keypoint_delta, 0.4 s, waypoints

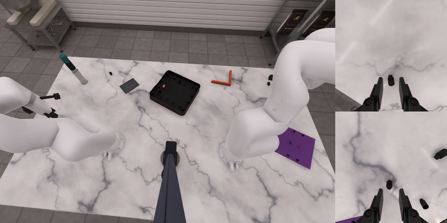R 666 720 465, 0 100 0, 77 0 64, 32. L -678 728 351, 0 100 1, 65 0 -76, 32. Camera 787, 0 90 44, 100 0 0

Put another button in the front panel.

R500500500500500500500500500 L499531503501501507499501493
